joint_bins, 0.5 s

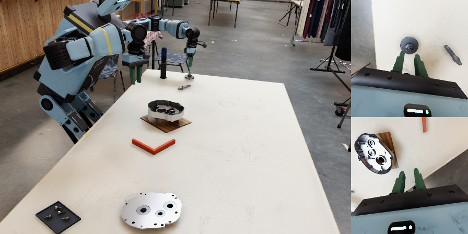R joints 152 72 -101 113 -74 103 72, 431 -380 996, 0 0 -100, -50 -87 0, 24. L joints 131 58 -103 87 -85 86 28, 560 401 863, 0 0 -100, 0 -100 0, 26. Torso joints 336. Base. Camera 822 -1590 1446, -15 89 -44, 98 19 5

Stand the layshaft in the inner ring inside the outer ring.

128 128 128 128 128 128 128 56 124 128 127 128 126 124 128 61 128 128 128 128
